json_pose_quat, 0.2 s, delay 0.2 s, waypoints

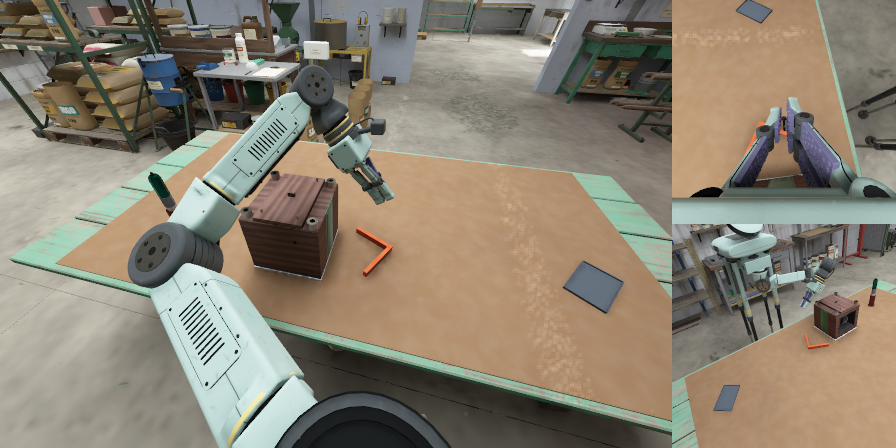R 699 28 265, -6 -64 -76, -99 11 -1, 6. Base. Head 14 43. Camera 236 20 592, 71 17 -68, 24 -97 0
{"arm": {"position": [0.699, 0.028, 0.265], "rotation": [0.252, 0.626, -0.700, 0.233], "gripper": 0.006}, "base": [0.000, 0.000, 0.000], "head": [0.242, 0.751]}

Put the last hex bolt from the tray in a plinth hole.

{"arm": {"position": [0.715, 0.078, 0.266], "rotation": [0.274, 0.656, -0.638, 0.295], "gripper": 0.005}, "base": [0.000, 0.001, 0.000], "head": [0.239, 0.751]}
